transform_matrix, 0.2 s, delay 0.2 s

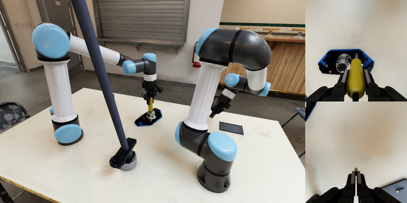R 496 -397 83, -32 42 -85, 63 -57 -52, 2. L 362 5 184, 1 -1 -100, -94 34 -2, 29. Camera -506 -309 682, 83 28 -48, 33 -94 1
right matrix: 0.705 0.633 -0.320 0.496 0.704 -0.574 0.417 -0.397 0.080 -0.519 -0.851 0.083; gripper: 0.002
left matrix: -0.341 -0.940 0.012 0.362 -0.940 0.341 -0.014 0.005 0.009 -0.017 -1.000 0.184; gripper: 0.029

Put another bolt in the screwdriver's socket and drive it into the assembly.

right matrix: 0.472 0.771 -0.428 0.492 0.803 -0.175 0.570 -0.338 0.364 -0.613 -0.702 0.079; gripper: 0.001
left matrix: -0.341 -0.940 0.014 0.362 -0.940 0.341 -0.016 0.005 0.011 -0.019 -1.000 0.193; gripper: 0.020
